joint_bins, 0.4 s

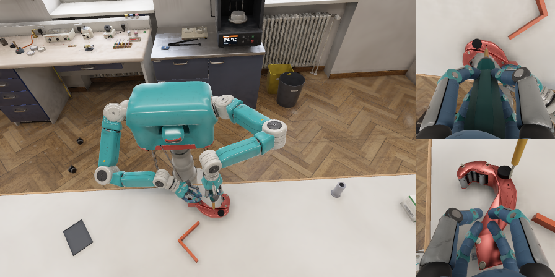R joints 46 21 -66 107 -142 44 -33, 364 117 822, 21 80 -57, 58 -57 -58, 15, tips 0 -15 123, 14 0 123, 0 13 123, -15 0 123. L joints 93 59 -74 108 -78 91 32, 433 194 1004, 0 2 -100, 80 -60 -1, 23, tips 0 19 122, 18 0 123, 0 -18 122, -19 0 122. Torso joints 410. Base. Camera 956 196 1930, -67 -1 -74, 2 100 -4

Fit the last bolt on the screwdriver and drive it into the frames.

127 128 127 126 128 126 127 47 128 128 128 128 128 128 128 134 129 126 128 129 126 127 127 128 126 126 128 17 128 128 128 128 128 128 128 128 128 128 128 128 128 128 128 128
